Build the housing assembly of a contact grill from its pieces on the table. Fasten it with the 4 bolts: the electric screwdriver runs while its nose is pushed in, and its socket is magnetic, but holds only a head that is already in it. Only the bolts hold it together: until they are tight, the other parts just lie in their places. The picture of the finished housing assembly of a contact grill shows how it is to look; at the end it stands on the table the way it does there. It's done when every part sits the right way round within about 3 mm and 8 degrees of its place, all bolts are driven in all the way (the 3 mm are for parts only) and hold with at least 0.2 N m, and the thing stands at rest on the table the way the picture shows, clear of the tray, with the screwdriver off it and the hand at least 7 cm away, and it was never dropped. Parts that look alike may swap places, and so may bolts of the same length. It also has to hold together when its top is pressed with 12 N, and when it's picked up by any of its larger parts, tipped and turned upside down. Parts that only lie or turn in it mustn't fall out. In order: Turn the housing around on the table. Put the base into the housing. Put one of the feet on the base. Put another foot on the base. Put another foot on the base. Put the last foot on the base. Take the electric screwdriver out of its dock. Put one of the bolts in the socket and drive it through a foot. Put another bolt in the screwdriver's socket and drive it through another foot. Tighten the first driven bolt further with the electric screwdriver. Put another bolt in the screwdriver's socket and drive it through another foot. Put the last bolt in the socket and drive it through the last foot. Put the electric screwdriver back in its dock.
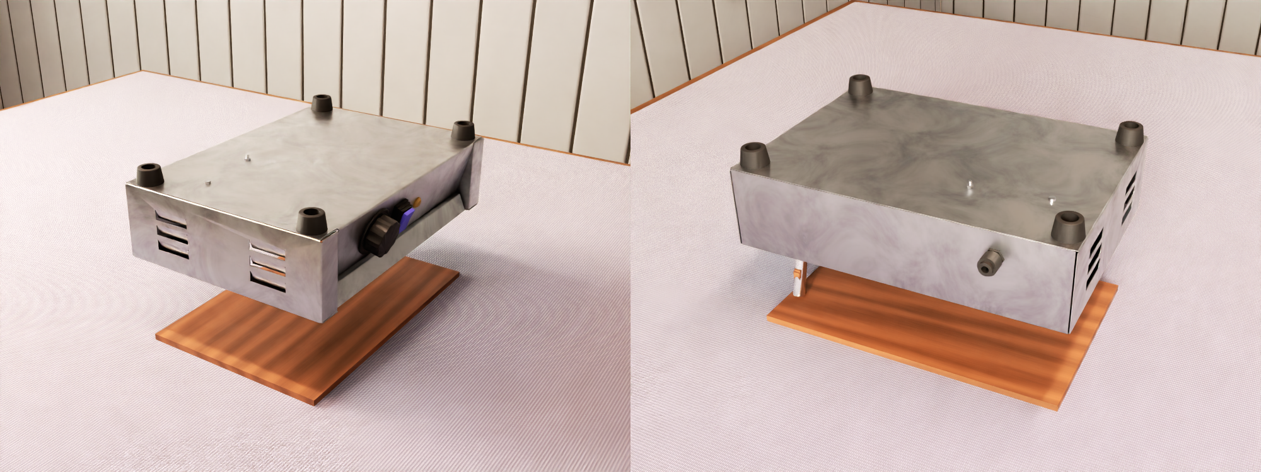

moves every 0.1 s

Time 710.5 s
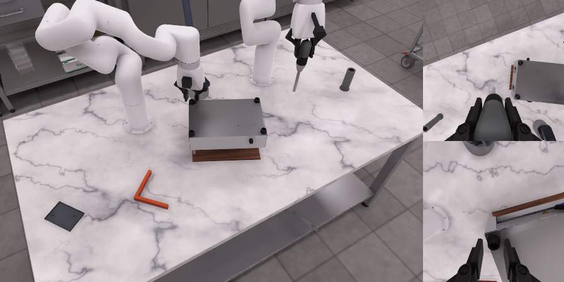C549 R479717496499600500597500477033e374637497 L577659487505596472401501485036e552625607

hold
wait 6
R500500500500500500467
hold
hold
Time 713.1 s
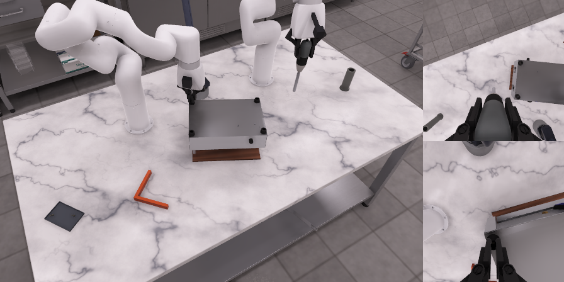C549 R479717496500600500597500477008e374637498 L577659487505596472401501485036e552625607

hold
hold
hold
hold
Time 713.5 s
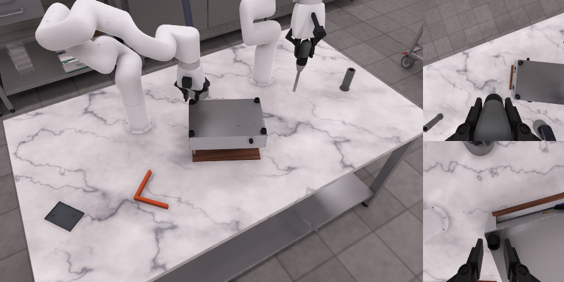C549 R479717496500600500597500477033e374637498 L577659487505596472401501485036e552625607

hold
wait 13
R500501500
hold
hold
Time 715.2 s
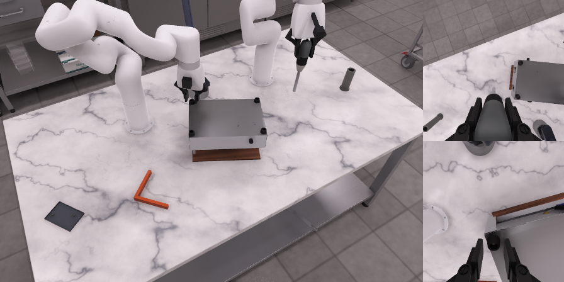C549 R479717496500600500597500477033e374637498 L577659487505596472401501485036e552625607

R500501500
hold
R500501500
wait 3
R500500500500500500467
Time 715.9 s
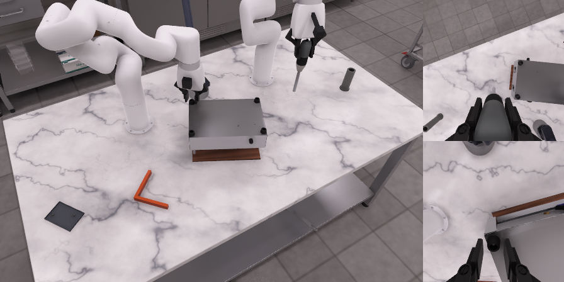C549 R479718496500600500597500477033e374637498 L577659487505596472401501485036e552625607

hold
hold
hold
hold
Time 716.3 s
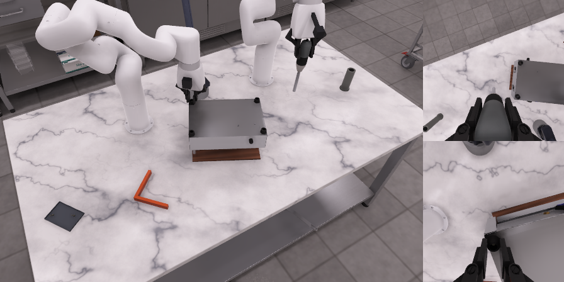C549 R479718496500600500597500477020e374637498 L577659487505596472401501485036e552625607

hold
hold
hold
hold
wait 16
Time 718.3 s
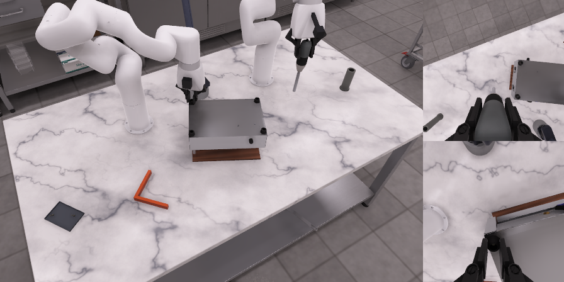C549 R479718496500600500597500477019e374637498 L577659487505596472401501485036e552625607

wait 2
R500500500500498500500
R500500500500495500500
R500500500500492500500
R500500500500491500500
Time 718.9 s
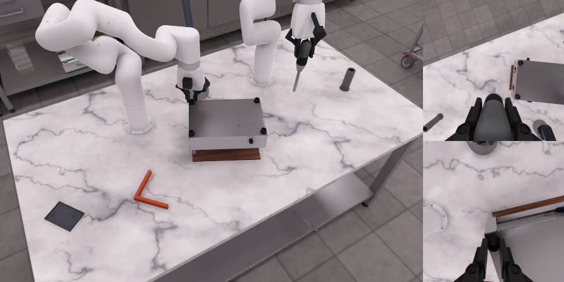C549 R479718496500600500598500482019e374637497 L577659487505596472401501485036e552625607

R500500500500491500500
R500500500500491500500
R500500500500491500500
R500500500500491500500
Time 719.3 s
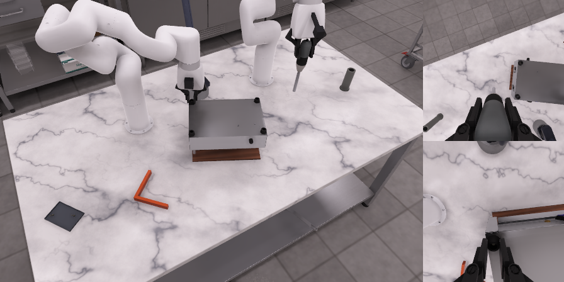C549 R479717496500600500600500494019e374637495 L577659487505596472401501485036e552625607

R500500500500492500500
R500500500500494500500
hold
hold
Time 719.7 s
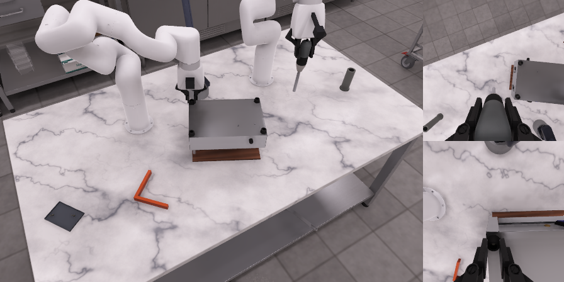C549 R479717496499600500600501502019e374638494 L577659487505596472401501485036e552625607

hold
hold
R500500500500493500500
R500500500500484500500
R500501500500478500500
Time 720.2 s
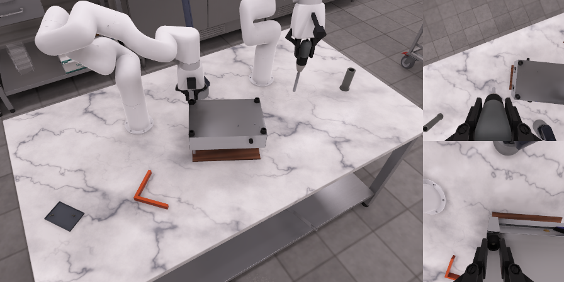C549 R479717496499600500599501517019e374638493 L577659487505596472401501485036e552625607

R500501501500482500500
hold
hold
hold
hold
